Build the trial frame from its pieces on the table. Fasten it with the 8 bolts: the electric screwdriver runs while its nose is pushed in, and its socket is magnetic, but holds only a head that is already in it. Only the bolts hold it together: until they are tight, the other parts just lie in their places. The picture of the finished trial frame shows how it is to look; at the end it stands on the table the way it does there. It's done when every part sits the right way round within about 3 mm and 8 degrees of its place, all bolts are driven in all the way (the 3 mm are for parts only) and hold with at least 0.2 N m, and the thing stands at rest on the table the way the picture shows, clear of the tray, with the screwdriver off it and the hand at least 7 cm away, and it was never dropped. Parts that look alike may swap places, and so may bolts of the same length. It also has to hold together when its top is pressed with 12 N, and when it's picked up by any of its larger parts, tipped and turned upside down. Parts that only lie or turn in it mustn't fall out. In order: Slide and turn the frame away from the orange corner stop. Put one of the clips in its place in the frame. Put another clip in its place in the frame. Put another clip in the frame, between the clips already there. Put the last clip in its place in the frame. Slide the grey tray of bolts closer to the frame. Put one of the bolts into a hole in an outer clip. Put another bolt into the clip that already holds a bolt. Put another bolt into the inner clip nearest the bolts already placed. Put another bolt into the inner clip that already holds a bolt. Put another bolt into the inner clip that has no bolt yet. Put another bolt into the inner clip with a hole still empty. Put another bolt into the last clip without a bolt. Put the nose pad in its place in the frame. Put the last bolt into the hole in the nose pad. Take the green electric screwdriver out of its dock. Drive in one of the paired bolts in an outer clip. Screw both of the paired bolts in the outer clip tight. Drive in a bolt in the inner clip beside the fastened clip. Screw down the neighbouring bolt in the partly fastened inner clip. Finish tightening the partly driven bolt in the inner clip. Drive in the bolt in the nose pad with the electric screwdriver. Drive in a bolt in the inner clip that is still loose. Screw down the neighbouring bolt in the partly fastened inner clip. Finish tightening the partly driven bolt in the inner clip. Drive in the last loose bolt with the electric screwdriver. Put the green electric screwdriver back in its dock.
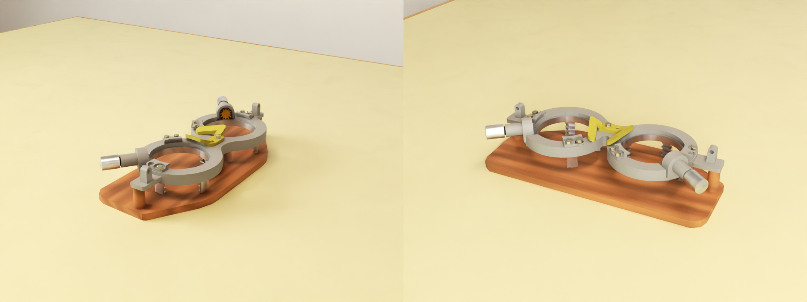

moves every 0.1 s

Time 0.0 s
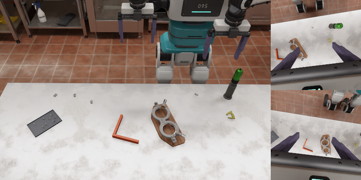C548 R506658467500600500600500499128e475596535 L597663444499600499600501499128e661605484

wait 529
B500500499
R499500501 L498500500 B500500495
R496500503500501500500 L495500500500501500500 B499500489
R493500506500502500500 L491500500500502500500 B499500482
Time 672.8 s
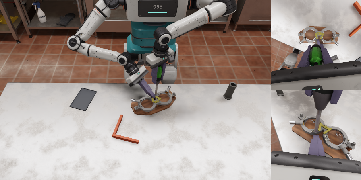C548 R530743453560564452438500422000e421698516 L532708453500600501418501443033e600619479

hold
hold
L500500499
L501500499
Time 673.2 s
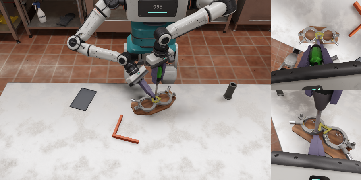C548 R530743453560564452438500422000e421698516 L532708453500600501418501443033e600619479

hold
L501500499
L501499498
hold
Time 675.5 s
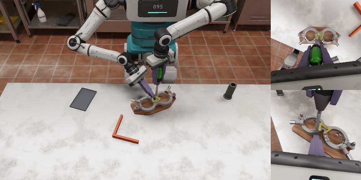C548 R530743453560564452438500422000e421698516 L533709452500600501418501443033e600620478

hold
L500504499
hold
L500504499
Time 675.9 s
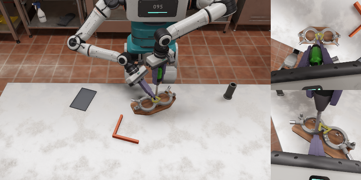C548 R530743453560564452438500422000e421698516 L533709452500600501418501443033e600620478

hold
hold
L500504499
hold
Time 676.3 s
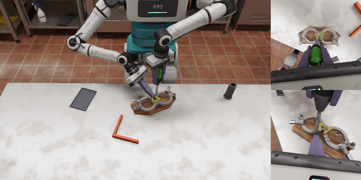C548 R530743453560564452438500422000e421698516 L533709452500600501418501443033e600620478

hold
hold
hold
hold
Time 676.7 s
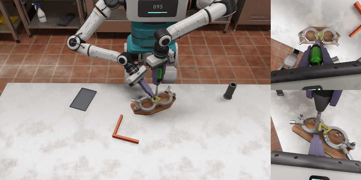C548 R530743453560564452438500422000e421698516 L533709452500600501418501443033e600620478

L500504499
hold
L500504499
L500505499
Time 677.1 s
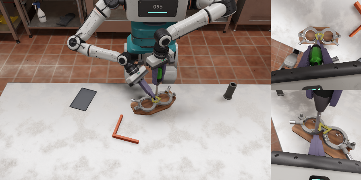C548 R530743453560564452438500422000e421698516 L533709452500600501418501443033e600620478

hold
L500505499
L500505499
L500506499
